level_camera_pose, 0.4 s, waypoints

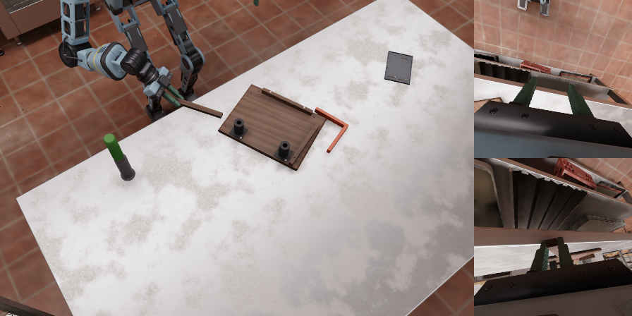R -205 1191 895, 66 71 -25, 37 -1 93, 19. L 108 1030 1250, 0 100 0, 81 0 58, 60. Base. Camera 1961, 1 88 48, 100 -1 0
R449798474566571475537499593019 L527757563500600500581500558060 B500500500

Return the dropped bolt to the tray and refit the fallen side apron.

R449796474565571475537500593000 L527758563500600500581500558060
